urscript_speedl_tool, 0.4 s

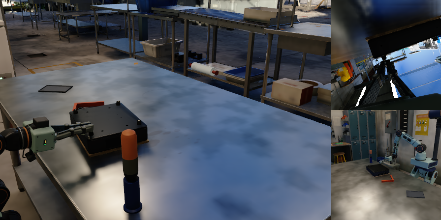R -258 437 912, 74 15 65, -65 -8 75, 6. Base. Camera 532, 0 38 92, 100 1 0

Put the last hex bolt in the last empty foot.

speedl(in_tool([0.000, -0.002, 0.004, 0.00, 0.00, 0.00]), a=5)
rq_move(255)
set_base([0.000, 0.000, 0.000])
